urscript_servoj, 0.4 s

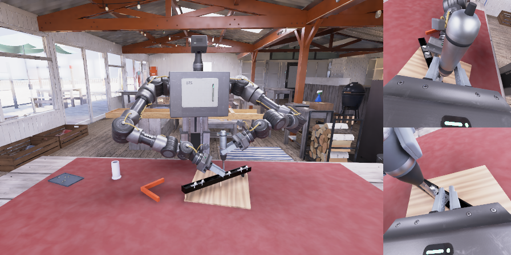R joints 59 27 -104 107 0 -21 -119, 456 61 74, 30 83 -47, 94 -34 -1, 11. L joints 46 43 -55 118 -54 6 -128, 420 71 173, -5 -86 -51, -99 9 -6, 35. Torso joints 741. Base. Camera 1359 -188 527, -96 11 -24, 11 99 0
servoj([1.0236, 0.4668, -1.8176, 1.8678, -0.0037, -0.3684, -2.0743]) # right
rq_move(229) # right
servoj([0.8069, 0.7578, -0.9656, 2.0592, -0.9481, 0.0997, -2.2419]) # left
rq_move(173) # left
set_torso([0.741])
set_base([0.000, 0.000, 0.0000])

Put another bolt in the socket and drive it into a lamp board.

servoj([1.0241, 0.4629, -1.8212, 1.8607, -0.0127, -0.3732, -2.0716]) # right
servoj([0.8096, 0.7531, -0.9605, 1.9937, -0.9517, 0.1828, -2.2332]) # left
rq_move(254) # left
